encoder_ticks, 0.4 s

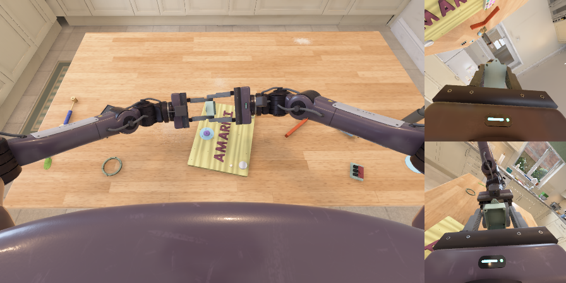R joints 56 48 -86 90 -13 41 12, 495 1 201, 1 99 -15, 78 8 61, 62. L joints 51 46 -87 86 1 41 15, 513 8 177, 15 -99 -6, 78 8 62, 44. Torso joints 756. Base. Head 0 62. Camera 120 0 688, 47 0 -88, 0 -100 0
2690,2590,1074,3077,1898,2519,2182,62,2630,2576,1057,3031,2055,2517,2221,44,756,0,0,2048,2047,2754

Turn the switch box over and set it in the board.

2690,2589,1075,3075,1898,2519,2183,25,2630,2576,1057,3031,2055,2517,2221,34,756,0,0,2048,2048,2752
